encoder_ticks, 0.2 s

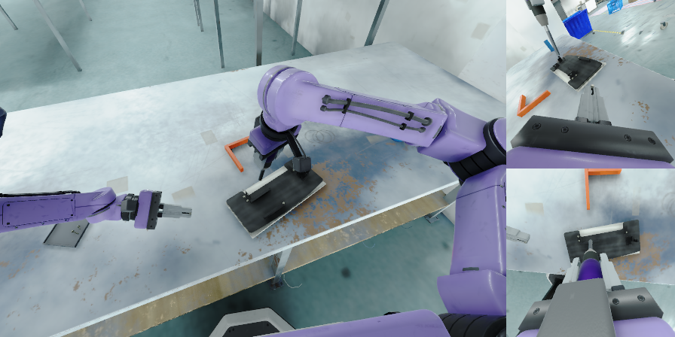R joints 97 41 98 115 -55 -112 81, 468 -90 231, 25 7 -97, 49 -87 7, 37. L joints 114 49 24 104 40 -59 21, 435 132 72, -6 -94 -33, -79 25 -56, 2. Torso joints 683. Base. Camera 126 -10 632, 61 -8 -79, -14 -99 0
3154,2517,3169,3360,1418,771,2966,37,3340,2607,2325,3232,2505,1380,2286,2,683,0,0,2048

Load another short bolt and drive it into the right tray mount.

3220,2364,3141,3250,1552,726,3043,1,3231,2589,2386,3215,2634,1316,2419,5,687,0,0,2048
